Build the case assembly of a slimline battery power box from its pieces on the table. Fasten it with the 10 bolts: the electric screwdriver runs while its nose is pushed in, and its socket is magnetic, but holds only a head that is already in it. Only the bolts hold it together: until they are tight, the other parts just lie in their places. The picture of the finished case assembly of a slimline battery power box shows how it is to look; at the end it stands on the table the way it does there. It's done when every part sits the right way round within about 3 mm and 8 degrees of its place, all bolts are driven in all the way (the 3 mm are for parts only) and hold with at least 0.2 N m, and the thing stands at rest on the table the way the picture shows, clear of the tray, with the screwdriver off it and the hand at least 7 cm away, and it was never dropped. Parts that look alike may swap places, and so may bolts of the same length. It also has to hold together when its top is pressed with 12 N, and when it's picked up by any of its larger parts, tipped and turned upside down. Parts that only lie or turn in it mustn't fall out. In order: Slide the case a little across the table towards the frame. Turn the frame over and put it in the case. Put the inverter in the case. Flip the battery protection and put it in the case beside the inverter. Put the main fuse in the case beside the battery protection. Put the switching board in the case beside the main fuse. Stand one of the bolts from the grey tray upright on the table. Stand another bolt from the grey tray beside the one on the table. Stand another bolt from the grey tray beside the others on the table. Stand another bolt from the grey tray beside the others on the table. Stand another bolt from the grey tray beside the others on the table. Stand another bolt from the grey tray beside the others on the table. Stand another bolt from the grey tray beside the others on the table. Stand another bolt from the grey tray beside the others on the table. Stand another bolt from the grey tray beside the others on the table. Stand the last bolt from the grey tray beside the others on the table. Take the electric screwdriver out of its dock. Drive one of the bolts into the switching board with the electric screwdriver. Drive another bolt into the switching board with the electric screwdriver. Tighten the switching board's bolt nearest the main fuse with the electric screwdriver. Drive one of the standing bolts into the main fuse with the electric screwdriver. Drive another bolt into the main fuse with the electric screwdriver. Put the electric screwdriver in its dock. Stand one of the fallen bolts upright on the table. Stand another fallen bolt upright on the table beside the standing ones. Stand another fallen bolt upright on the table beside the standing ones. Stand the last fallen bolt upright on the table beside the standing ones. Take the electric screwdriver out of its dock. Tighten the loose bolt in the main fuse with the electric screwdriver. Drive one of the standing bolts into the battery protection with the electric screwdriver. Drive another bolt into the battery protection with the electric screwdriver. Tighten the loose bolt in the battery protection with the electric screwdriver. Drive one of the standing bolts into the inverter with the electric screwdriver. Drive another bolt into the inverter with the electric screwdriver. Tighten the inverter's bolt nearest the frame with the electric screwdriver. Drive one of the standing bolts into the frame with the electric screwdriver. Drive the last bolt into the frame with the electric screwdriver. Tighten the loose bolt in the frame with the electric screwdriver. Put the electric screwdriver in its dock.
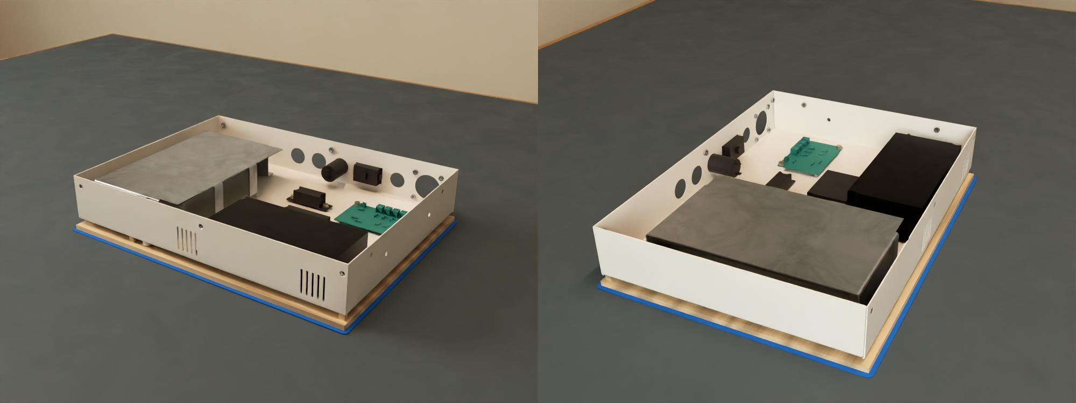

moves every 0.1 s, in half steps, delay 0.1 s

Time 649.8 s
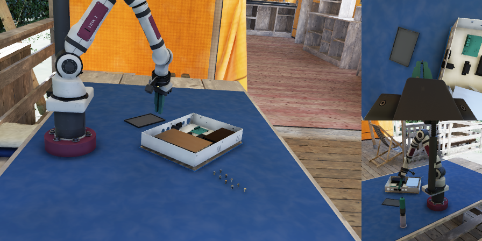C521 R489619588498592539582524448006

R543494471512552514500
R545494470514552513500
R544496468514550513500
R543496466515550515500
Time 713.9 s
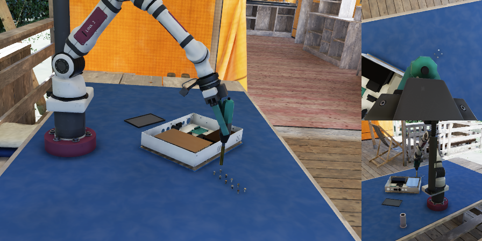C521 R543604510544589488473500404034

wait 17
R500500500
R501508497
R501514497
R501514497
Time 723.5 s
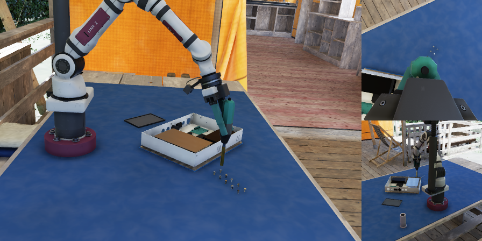C521 R543604509540589477449500414034

hold
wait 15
R498502501
R498512501
R499516503
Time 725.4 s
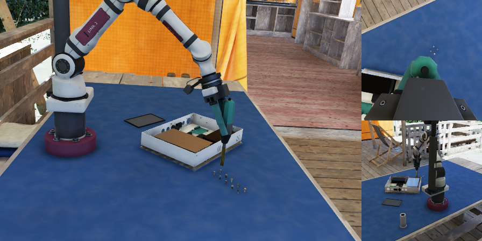C521 R543604509540589477450500414034

R499514503
R500508500
R500504500
R500502500
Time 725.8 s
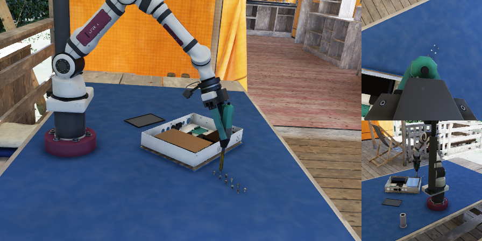C521 R543608509540589477450500414034

R498502501
hold
hold
hold
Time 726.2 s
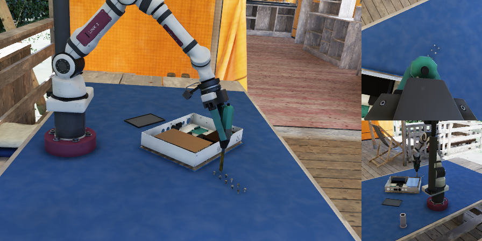C521 R543608509540589477450500414034

hold
hold
hold
hold
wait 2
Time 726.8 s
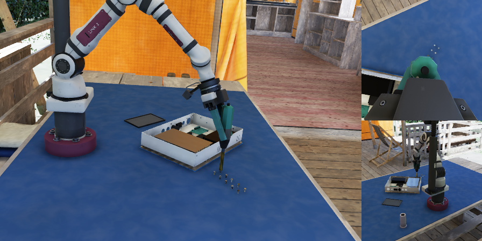C521 R543608509540589477450500414034

hold
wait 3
R500496500
R500492500
R502484499500504500500
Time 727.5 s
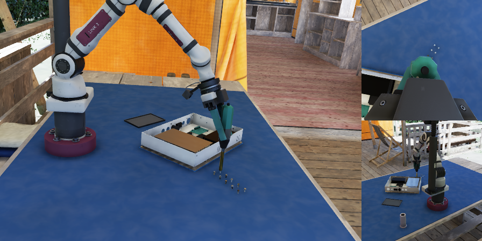C521 R543608509540589477450500414034

R502480499500514500500
R502482499500524500500
R500488500500528500500
R500492500499526498500
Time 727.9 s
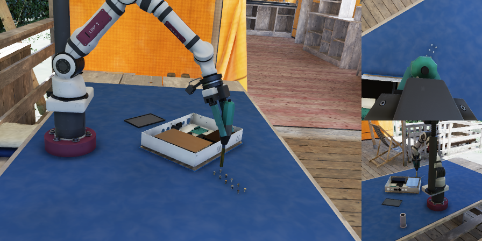C521 R543605509536589472439500421034

R498494501497518499500
R498494501500510500500
R500496500500504500500
hold
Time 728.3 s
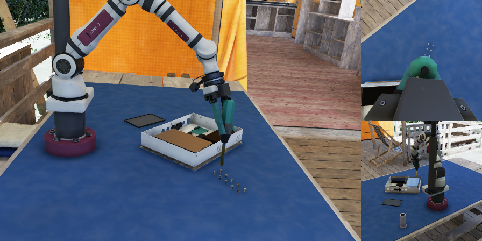C521 R543604509533589467430500429034

hold
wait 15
R498500501
R499508503
R497516504
